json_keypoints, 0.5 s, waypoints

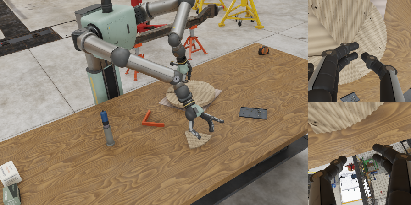R 826 -192 848, 66 -18 -73, 45 87 20, 56, tips 0 -38 145, 23 36 147, 0 36 147, -23 98 133. L 475 183 875, 0 31 -95, 0 95 31, 5, tips 0 13 145, 23 -11 147, 0 -11 147, -23 -102 129. Base. Camera 1460 -1204 1801, -58 62 -53, 77 63 -11
{"right": {"points": [746.7, -170.3, 935.4, 809.3, -224.9, 840.8, 843.6, -158.8, 855.8], "thumb": [0.0, -37.5, 145.1], "index": [23.0, 35.6, 146.6], "middle": [0.0, 36.1, 147.0], "ring": [-23.0, 97.7, 133.4]}, "left": {"points": [475.7, 145.5, 989.4, 475.2, 194.6, 879.2, 475.2, 170.5, 871.3], "thumb": [0.0, 12.5, 144.8], "index": [23.0, -10.9, 146.8], "middle": [0.0, -10.5, 146.5], "ring": [-23.0, -102.4, 128.9]}, "base": [0.0, 0.0, 0.000]}

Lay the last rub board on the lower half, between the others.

{"right": {"points": [746.4, -168.3, 935.8, 808.9, -223.4, 841.3, 843.4, -156.8, 856.3], "thumb": [0.0, -37.3, 145.1], "index": [23.0, 36.2, 146.6], "middle": [0.0, 36.4, 147.0], "ring": [-23.0, 101.5, 129.6]}, "left": {"points": [475.0, 148.0, 989.1, 474.5, 197.0, 878.8, 474.5, 172.5, 870.9], "thumb": [0.0, 13.1, 144.8], "index": [23.0, -11.4, 146.1], "middle": [0.0, -10.9, 146.7], "ring": [-23.0, -101.6, 129.6]}, "base": [3.2, -11.9, 0.014]}
